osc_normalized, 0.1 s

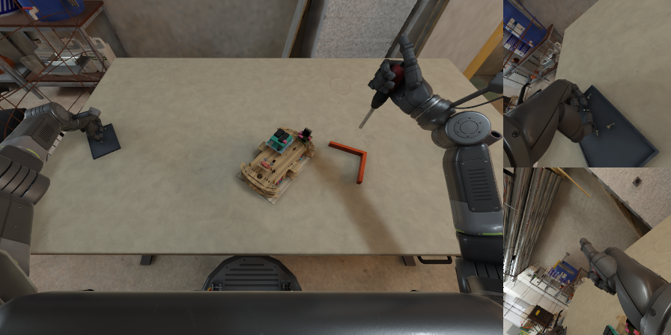R 517 -268 326, 26 96 9, 96 -26 10, 0, tips 67 94 79, 22 34 72, 5 29 63, -11 28 63, -30 56 80. L 607 590 -2, 0 0 -100, -95 -31 0, 6, tips 18 -32 106, 18 -62 107, 6 -43 74, -10 -40 66, -21 -39 59. Base. Head 0 55. Camera 90 0 590, 53 0 -85, 0 -100 0

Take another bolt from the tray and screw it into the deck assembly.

[0.000, 0.000, 0.000, 0.000, 0.000, 0.000, 1.00, 0.000, 0.000, 0.000, 0.000, 0.000, 0.000, 0.000, 0.000, 0.000, 0.000, 0.000, 0.000, 0.000, 0.000, 0.000, 0.000, 0.000, 0.000, 0.000, 0.000, 0.000, 0.87, 0.000, 0.000, 0.000, -0.006, 0.004, 0.008, 0.000, 0.000, 0.000, 0.000, 0.000, 0.000, 0.000, 0.000, 0.000, 0.000, 0.000, 0.000, 0.000, 0.000]
